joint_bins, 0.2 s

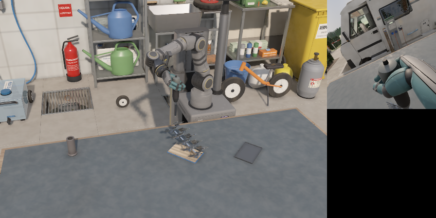R joints 66 10 4 88 68 81 -14, 413 -248 1120, 44 81 -39, 85 -51 -11, 0, tips 12 31 103, 17 45 104, 4 41 104. Torso joints 429. Base. Camera 1726 -732 1843, -82 24 -52, 28 96 1

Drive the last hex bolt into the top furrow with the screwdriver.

128 129 128 134 130 126 122 0 128 128 128 128 128 128 128 128 128 128 128 128 128
